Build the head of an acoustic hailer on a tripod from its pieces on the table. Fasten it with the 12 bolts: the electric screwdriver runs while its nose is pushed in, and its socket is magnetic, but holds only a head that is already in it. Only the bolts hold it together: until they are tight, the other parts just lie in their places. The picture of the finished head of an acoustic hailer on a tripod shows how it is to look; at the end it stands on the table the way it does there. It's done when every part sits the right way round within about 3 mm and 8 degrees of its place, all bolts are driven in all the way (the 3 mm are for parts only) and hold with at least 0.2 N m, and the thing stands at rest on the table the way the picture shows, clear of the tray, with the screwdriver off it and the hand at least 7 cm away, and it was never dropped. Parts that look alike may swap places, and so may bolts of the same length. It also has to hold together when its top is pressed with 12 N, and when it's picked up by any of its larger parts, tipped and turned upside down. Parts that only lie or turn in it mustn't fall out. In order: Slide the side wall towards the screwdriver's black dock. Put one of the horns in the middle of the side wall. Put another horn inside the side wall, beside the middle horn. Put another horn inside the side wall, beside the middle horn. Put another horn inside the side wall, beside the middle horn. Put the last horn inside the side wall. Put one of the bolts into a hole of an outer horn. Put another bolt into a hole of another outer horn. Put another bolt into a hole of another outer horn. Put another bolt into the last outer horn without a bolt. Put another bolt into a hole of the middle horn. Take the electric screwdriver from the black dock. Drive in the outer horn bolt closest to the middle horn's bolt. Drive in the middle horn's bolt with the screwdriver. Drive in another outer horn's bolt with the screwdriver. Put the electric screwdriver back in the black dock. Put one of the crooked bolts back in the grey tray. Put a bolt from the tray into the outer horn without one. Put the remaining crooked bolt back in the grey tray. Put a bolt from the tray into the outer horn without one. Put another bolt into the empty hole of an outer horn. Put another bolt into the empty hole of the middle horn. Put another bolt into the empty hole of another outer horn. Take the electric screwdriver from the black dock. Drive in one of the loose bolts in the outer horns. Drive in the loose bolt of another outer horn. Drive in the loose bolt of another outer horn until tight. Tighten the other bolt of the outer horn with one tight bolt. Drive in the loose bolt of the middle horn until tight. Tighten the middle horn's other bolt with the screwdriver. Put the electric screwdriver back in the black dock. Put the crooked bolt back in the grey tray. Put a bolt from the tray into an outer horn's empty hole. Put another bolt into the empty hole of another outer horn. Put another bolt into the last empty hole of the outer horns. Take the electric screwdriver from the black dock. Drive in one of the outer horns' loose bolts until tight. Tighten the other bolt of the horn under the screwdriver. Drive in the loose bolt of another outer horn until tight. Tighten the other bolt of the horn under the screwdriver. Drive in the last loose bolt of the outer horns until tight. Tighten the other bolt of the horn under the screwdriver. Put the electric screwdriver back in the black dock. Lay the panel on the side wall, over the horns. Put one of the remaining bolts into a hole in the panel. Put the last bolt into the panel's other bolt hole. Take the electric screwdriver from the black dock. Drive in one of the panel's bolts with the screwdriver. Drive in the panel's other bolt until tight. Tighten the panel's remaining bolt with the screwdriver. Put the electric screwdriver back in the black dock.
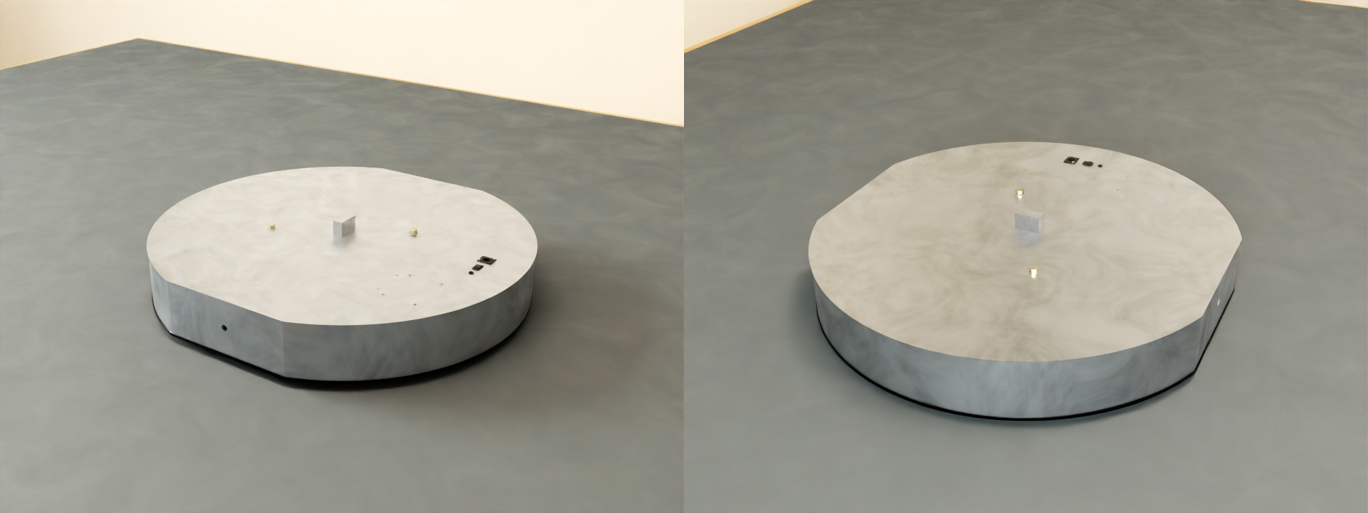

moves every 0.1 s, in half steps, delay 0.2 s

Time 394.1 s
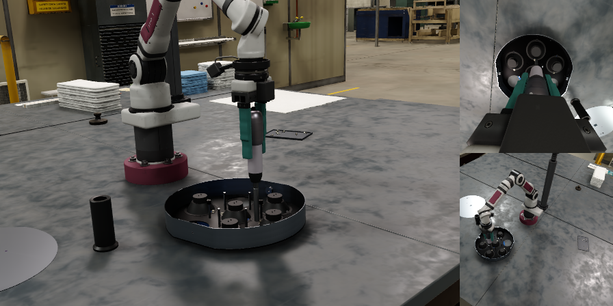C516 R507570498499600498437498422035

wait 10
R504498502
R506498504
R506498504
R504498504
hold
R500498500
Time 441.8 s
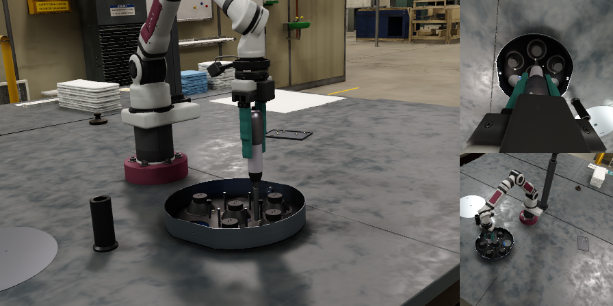C516 R507569499499600498437498422035

hold
hold
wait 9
R502496500
R504484498
R506472498
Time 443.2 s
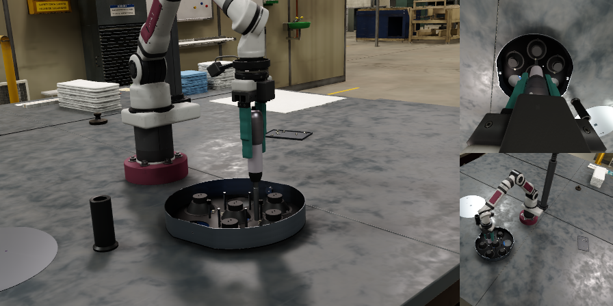C516 R507569499499600498437498422035

R510470493
R514478491
R510490493
R504496498
hold
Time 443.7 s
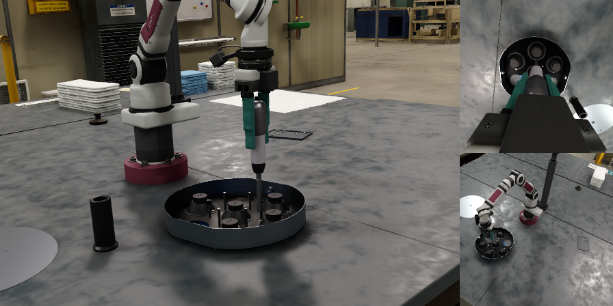C516 R509564497499600498437498422035

hold
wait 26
R500504504
R503518514
R503530522
R501524520
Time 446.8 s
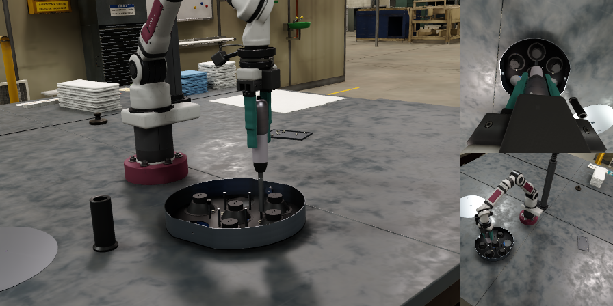C516 R509565498499600498437498422035

R501510510
hold
hold
hold
hold
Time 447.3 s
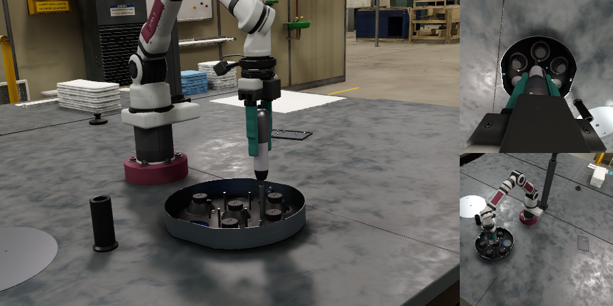C516 R510569501499600498437498422035

hold
R500500500
R500504500
R500508500
R500506500
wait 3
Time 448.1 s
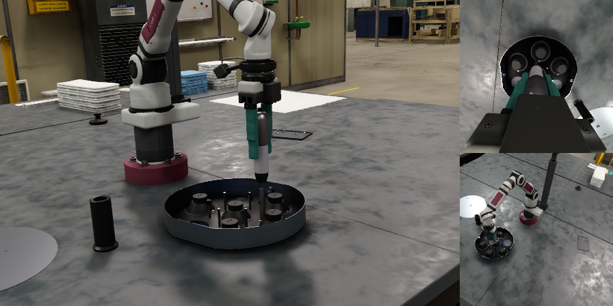C516 R510571501499600498437498422035

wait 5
R496498496
R494498494
R496498494
hold
hold
hold
